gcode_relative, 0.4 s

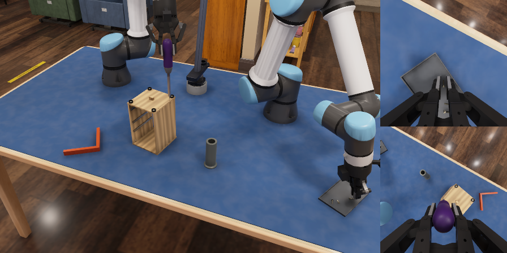R 416 50 394, 30 17 -94, 50 -87 0, 31. L 473 725 40, -11 23 -97, 89 45 0, 10. Camera 1363 506 845, -75 -30 -59, -37 93 0

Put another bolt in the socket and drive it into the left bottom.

T1 G91 G1 X0.0 Y-0.1 Z0.0 A0.0 B0.0 C0.0 S21.6
T2 G91 G1 X-0.5 Y0.2 Z-1.1
